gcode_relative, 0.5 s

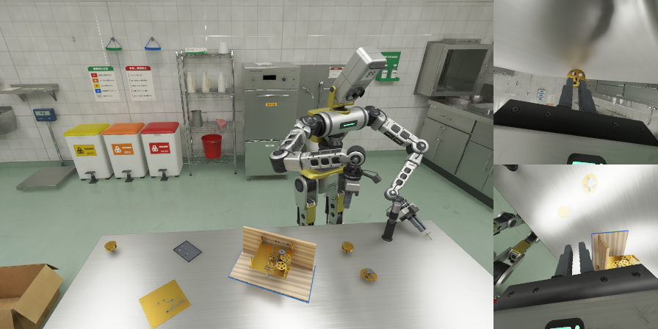R 430 -300 1053, -1 1 -100, 77 -64 -1, 13. L 502 188 795, 86 12 -50, -14 99 1, 12. Base. Camera 1017 -1034 1650, -80 40 -44, 45 89 0

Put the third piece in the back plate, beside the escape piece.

T2 G91 G1 X15.0 Y2.8 Z-10.5 A0.1 B0.0 C-2.5 S11.7
